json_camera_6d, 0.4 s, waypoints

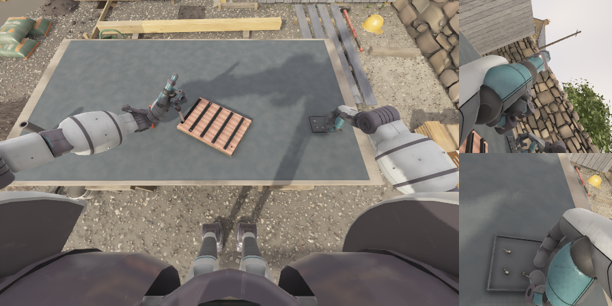R 487 -133 813, -19 38 90, 34 -84 43, 0, tips 24 44 133, 27 73 135, 9 55 92. L -163 -202 641, 89 23 -40, -35 90 -27, 0, tips 86 -117 98, 32 -47 84, 7 -42 72. Base. Head 0 68. Camera 726, 0 -38 -93
{"right": {"position": [0.487, -0.133, 0.813], "rotation": [-0.920, -0.391, -0.028, 0.342, -0.836, 0.429], "gripper": 0.000, "thumb": [0.024, 0.044, 0.133], "index": [0.027, 0.073, 0.135], "middle": [0.009, 0.055, 0.092]}, "left": {"position": [-0.163, -0.202, 0.641], "rotation": [-0.300, -0.382, -0.874, -0.353, 0.896, -0.271], "gripper": 0.000, "thumb": [0.086, -0.117, 0.098], "index": [0.032, -0.047, 0.084], "middle": [0.007, -0.042, 0.072]}, "base": [0.000, 0.000, 0.000], "head": [0.002, 1.185]}

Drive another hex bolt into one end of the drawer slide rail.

{"right": {"position": [0.487, -0.134, 0.814], "rotation": [-0.920, -0.391, -0.027, 0.342, -0.836, 0.429], "gripper": 0.000, "thumb": [0.025, 0.044, 0.133], "index": [0.027, 0.073, 0.135], "middle": [0.009, 0.055, 0.092]}, "left": {"position": [-0.164, -0.201, 0.645], "rotation": [-0.313, -0.389, -0.866, -0.352, 0.895, -0.275], "gripper": 0.000, "thumb": [0.083, -0.118, 0.098], "index": [0.032, -0.049, 0.080], "middle": [0.007, -0.046, 0.070]}, "base": [0.000, 0.000, 0.000], "head": [0.002, 1.185]}
